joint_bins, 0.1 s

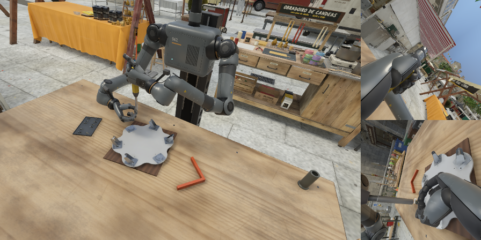R joints 6 24 -8 100 100 -76 41, 477 -65 132, -48 87 8, 77 46 -45, 0, tips 18 39 107, 24 52 109, 6 44 69, -13 41 61. L joints 27 22 -23 112 117 -52 31, 435 -106 369, -69 -70 16, -72 68 -15, 0, tips 69 -94 79, 24 -42 75, 6 -40 73, -13 -37 69. Torso joints 638. Camera 1036 405 690, -72 -30 -63, -46 88 11

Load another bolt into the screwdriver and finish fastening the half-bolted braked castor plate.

133 130 126 125 128 122 128 0 128 128 128 128 128 128 128 128 128 128 128 128 128 128 128 128 128 128 128 0 128 128 128 128 128 128 128 128 128 128 128 128 128
